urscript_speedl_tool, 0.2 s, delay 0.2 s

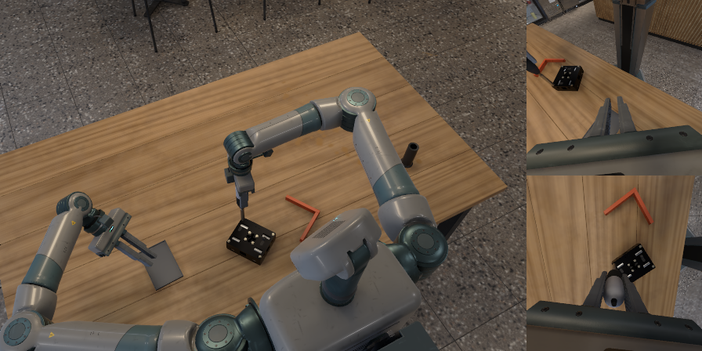R -58 1219 747, -1 100 0, 29 0 -96, 35. L -319 1222 542, 64 73 -23, -32 -2 -95, 15. Base. Camera 1403, 1 83 56, 100 -1 0

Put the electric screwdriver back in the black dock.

speedl(in_tool([0.192, -0.020, -0.057, 0.00, 0.00, 0.00]), a=5) # right
rq_move(206) # right
speedl(in_tool([0.003, 0.002, 0.000, 0.00, 0.00, 0.00]), a=5) # left
rq_move(225) # left
set_base([0.000, 0.000, 0.00])
